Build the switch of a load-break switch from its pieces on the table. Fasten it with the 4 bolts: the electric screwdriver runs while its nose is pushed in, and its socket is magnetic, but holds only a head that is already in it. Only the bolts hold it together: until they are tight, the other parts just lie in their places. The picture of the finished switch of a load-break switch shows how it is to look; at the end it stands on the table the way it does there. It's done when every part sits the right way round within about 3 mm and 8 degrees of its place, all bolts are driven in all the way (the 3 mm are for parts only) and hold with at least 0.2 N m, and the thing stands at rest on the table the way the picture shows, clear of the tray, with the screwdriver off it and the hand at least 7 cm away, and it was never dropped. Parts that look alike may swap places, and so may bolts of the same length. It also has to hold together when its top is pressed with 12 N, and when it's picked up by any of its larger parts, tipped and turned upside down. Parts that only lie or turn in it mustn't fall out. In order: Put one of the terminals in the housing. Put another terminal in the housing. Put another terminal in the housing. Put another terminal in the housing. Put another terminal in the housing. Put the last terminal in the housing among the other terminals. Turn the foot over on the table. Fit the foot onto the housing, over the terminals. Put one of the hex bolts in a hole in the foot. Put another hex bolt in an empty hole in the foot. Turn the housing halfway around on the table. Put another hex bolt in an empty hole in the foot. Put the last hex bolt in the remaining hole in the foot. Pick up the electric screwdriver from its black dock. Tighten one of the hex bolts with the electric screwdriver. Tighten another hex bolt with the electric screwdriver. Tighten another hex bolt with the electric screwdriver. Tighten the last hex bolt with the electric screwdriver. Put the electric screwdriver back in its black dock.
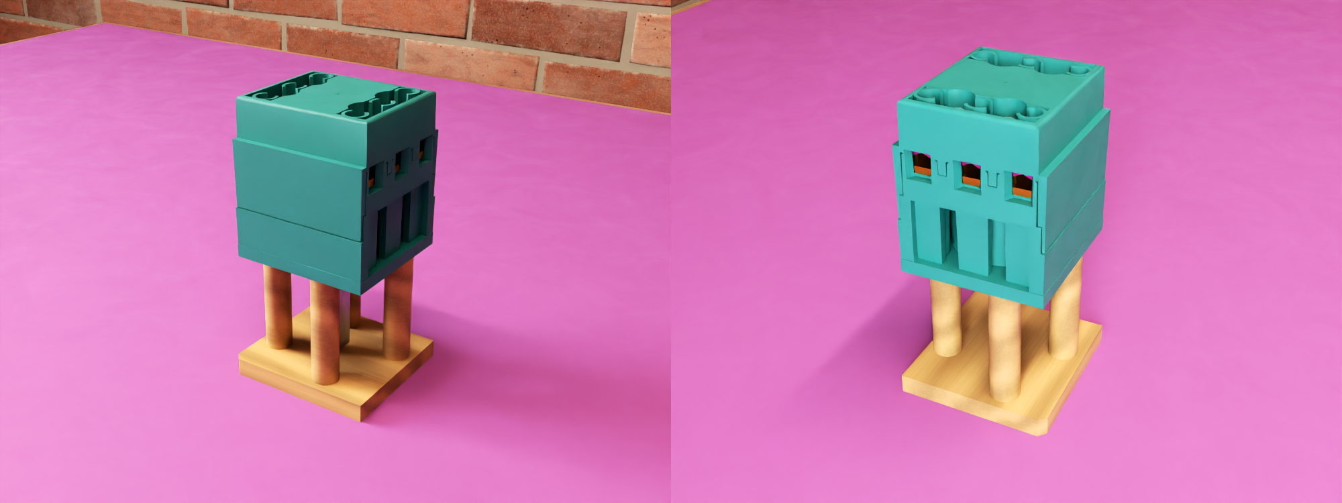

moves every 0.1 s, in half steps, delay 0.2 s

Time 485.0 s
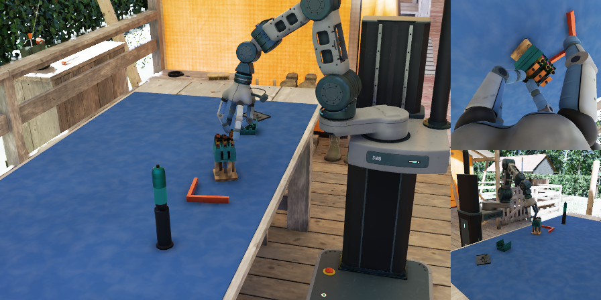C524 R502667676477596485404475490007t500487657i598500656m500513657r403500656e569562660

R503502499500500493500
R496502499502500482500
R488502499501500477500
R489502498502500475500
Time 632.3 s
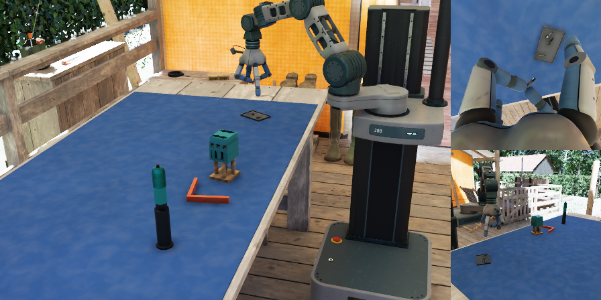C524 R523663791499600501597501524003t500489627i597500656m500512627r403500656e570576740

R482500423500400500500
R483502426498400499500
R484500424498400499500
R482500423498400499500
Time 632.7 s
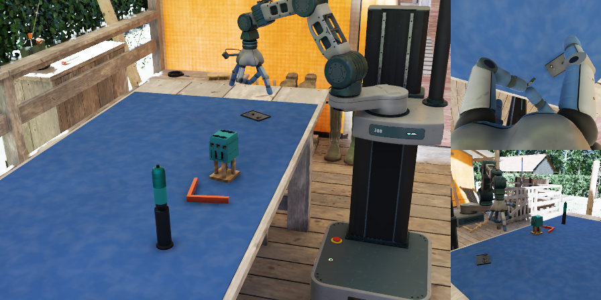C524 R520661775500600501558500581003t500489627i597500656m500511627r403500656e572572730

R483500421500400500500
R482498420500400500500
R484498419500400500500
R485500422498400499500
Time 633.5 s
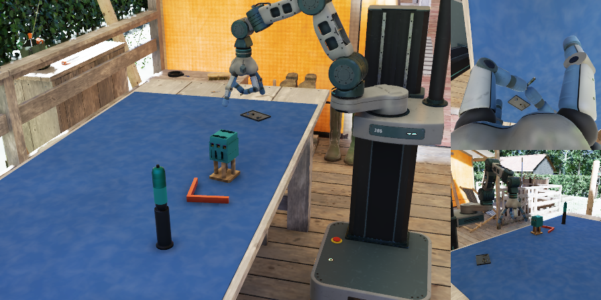C524 R513661743500600500426500568003t500489627i597500656m500511627r403500656e573568714

R479498423498400499500
R480496422500400500500
R482498423500400500500
R484500424500400500500
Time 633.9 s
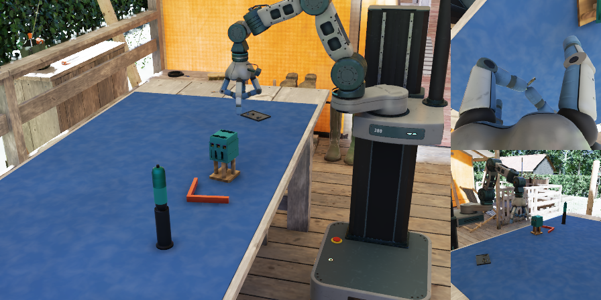C524 R510661727500600500400500502003t500489627i597500656m500511627r403500656e573567708

R484500424500400500500
R482498423500400500500
R482498423499400502500
R483500426499400502500
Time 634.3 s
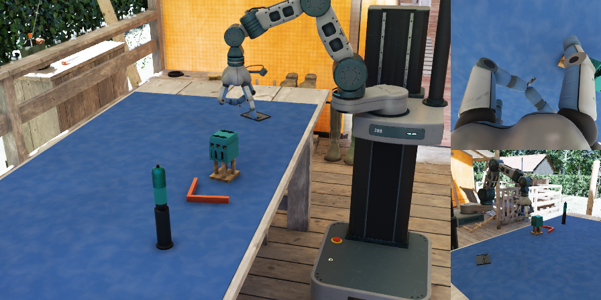C524 R506661711500600500424500435003t500489627i597500656m500511627r403500656e572567703

R484502427500400500500
R485502422500400500500
R484502419500400500500
R484504419500400500500
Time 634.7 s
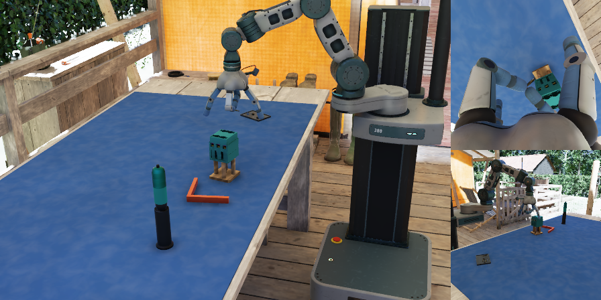C524 R503661695500600500486500401003t500489627i597500656m500511627r403500656e569568698

R483504421499400502500
R482500423499402502500
R488506436500418500500
R494518455500442500500
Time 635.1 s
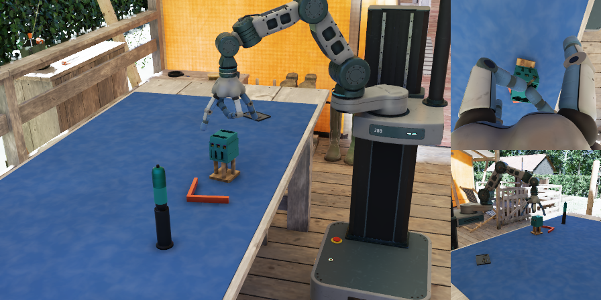C524 R499661679500600500555500417003t500489627i597500656m500511627r403500656e565571692

R497528476499466502500
R500532493
R502526501
hold
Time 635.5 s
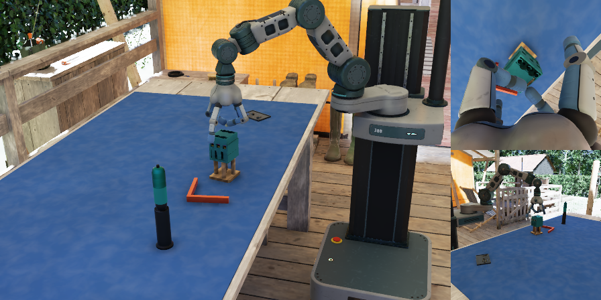C524 R497665668500600501586500449003t500489627i597500656m500511627r403500656e562574688

hold
R500498500500500500500
hold
hold
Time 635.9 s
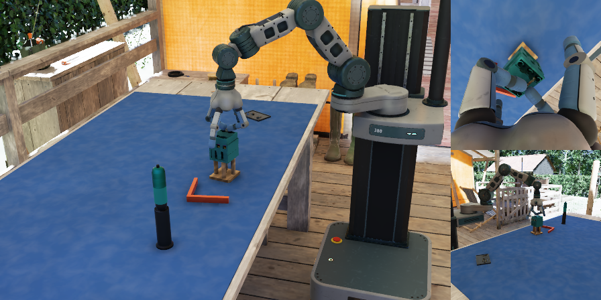C524 R498668669499600500587501450003t500489627i597500656m500511627r403500656e561575688

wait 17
R500500500497498501500
R500500500492498504500
R500498500484500509500
R500496500477500513500
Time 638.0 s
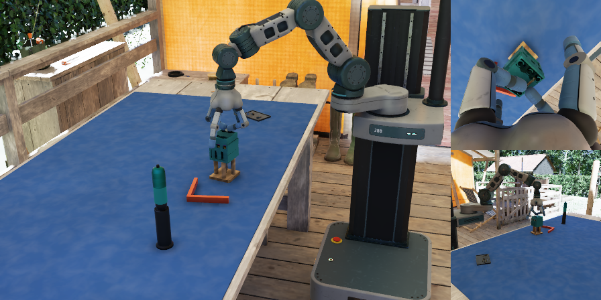C524 R497668668499600499587500451003t500489627i597500656m500511627r403500656e561575688

R502496501470500516500
R503498502469500518500
R502498501469500518500
R502498501470500516500
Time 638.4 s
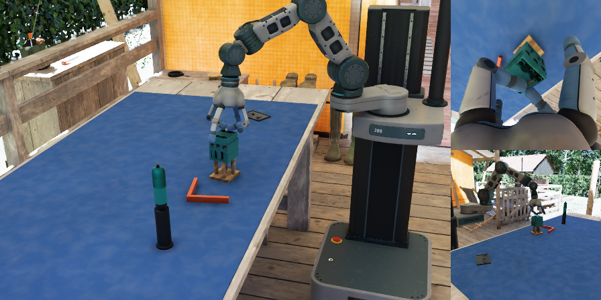C524 R497667668489598482587501451003t500489627i597500656m500511627r403500656e565571694

R501498503471500514500
R501498503475500512500
R502498501483500508500
hold
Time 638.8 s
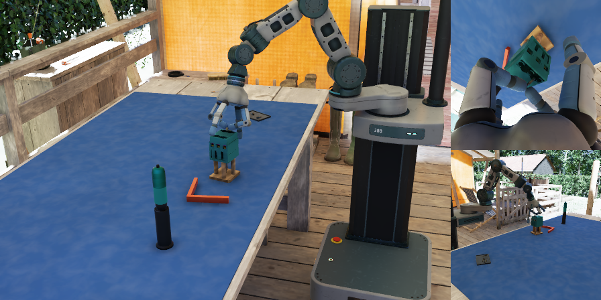C524 R497667668479591463587500451003t500489627i597500656m500511627r403500656e568568702

R500502500
R500506500
R500508500
R502508501
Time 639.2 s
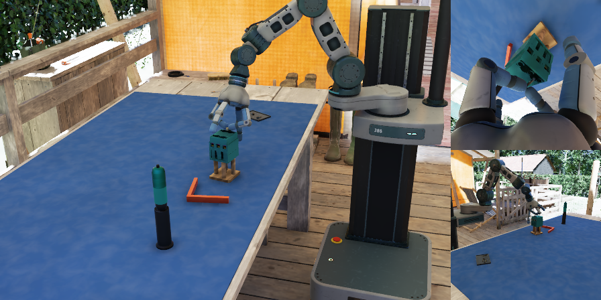C524 R497667668477588459587500451003t500489627i597500656m500511627r403500656e568568705

R502506501
R503506502
R502506504
R502506504
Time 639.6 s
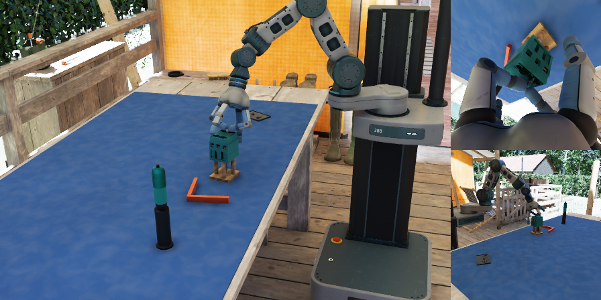C524 R497669668477588459587500451003t500489627i597500656m500511627r403500656e567568705

hold
R500502500
hold
hold
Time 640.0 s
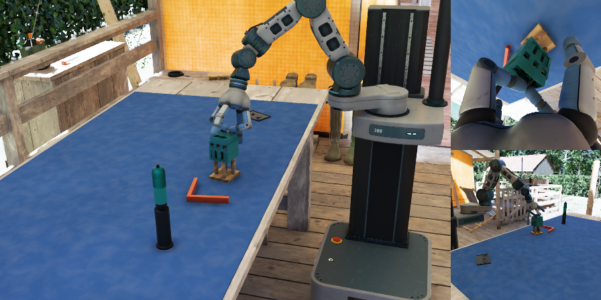C524 R498670668477588459587500451003t500489627i597500656m500511627r403500656e567568705

hold
Rm500496497
Rt500501499m500498499
Rt500499500m500501500
Rt500497500m500503500
Rt500495500m500505500
Rt500494500i510500495m500505500r490500495
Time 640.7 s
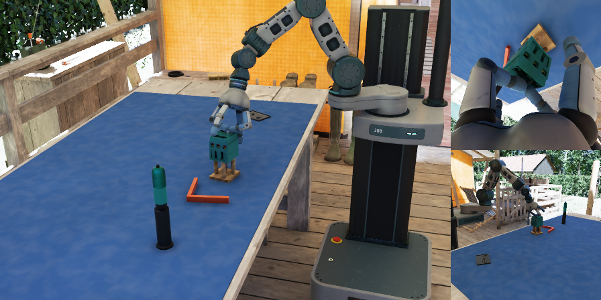C524 R498670668477588459587500451003t500489627i597500656m500511628r403500656e567568705

Ri515500491r485500492
Ri516500490m500502500r485500491
Ri514500490r486500490
Ri512500491r487500490
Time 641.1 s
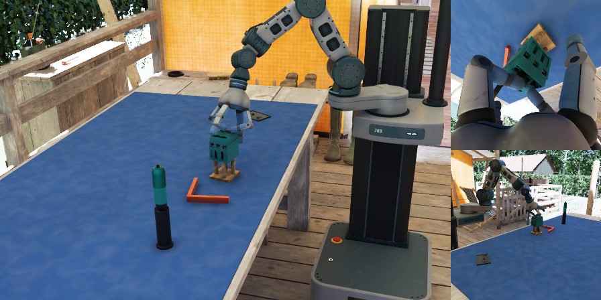C524 R498670668477588459587500451014t500483627i604500653m500516628r396500652e567568705

Ri510500493r490500492
Ri507500494r493500494
hold
hold
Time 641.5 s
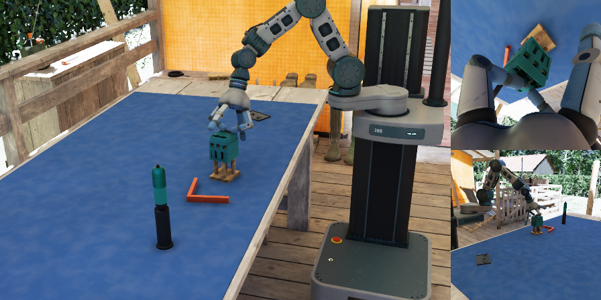C524 R498670668477588459587500451016t500482627i620500641m500517628r380500641e567568705

hold
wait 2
R503490502
R504482505504500498500
R502480501518500491500
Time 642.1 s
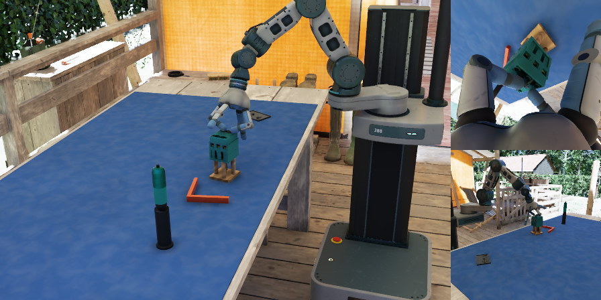C524 R498670668477588459587500451016t500482627i624500638m500517628r376500638e567568705

R499486494533500484500
R499490490543500476500
R500492493548500472500
R500492493543500476500
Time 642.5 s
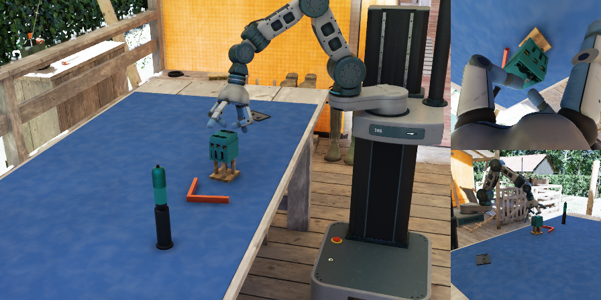C524 R498666669482593469587500451016t500482627i624500638m500517628r376500638e569568702

R499494490534500482500
R502496494518500491500
R501500498508500496500
R500500500503500499500
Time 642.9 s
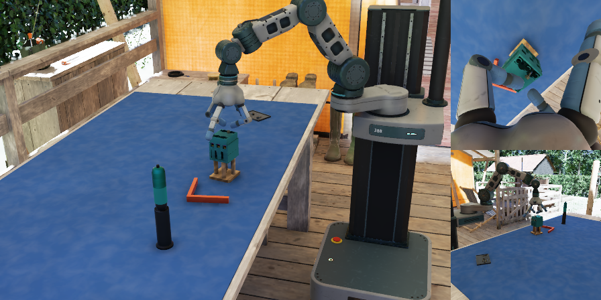C524 R499665668498600497587500451016t500482627i624500638m500517628r376500638e564573690

hold
hold
hold
hold
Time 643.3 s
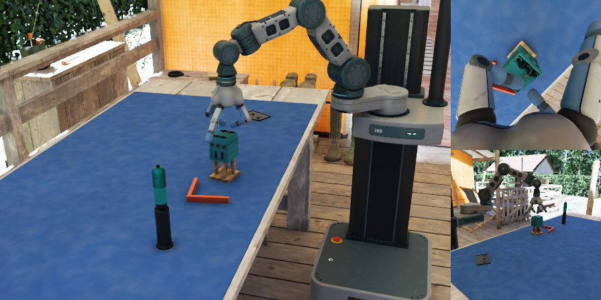C524 R499665668500600500587500451016t500482627i624500638m500517628r376500638e563574688

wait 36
R502506504500502500500
R502514511500508500500
R501520513500510500500
R501518510500508500500
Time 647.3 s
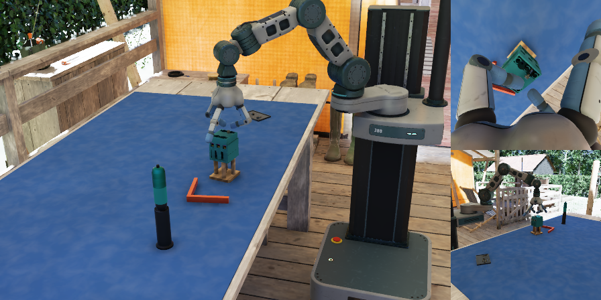C524 R499666668500600500587500450016t500482627i624500638m500517628r376500638e563573688

R502516504
R502516501
R498512499
R498506499
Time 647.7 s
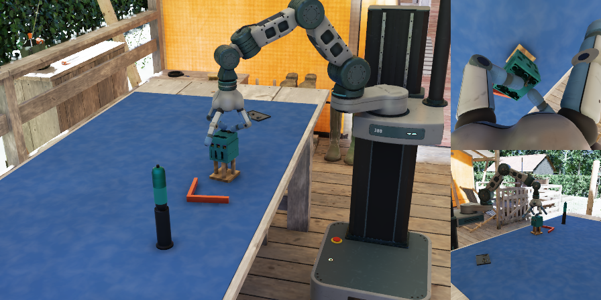C524 R499669670500600500584500446016t500482627i624500638m500517628r376500638e562574689

hold
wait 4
R500502500
hold
R500502500
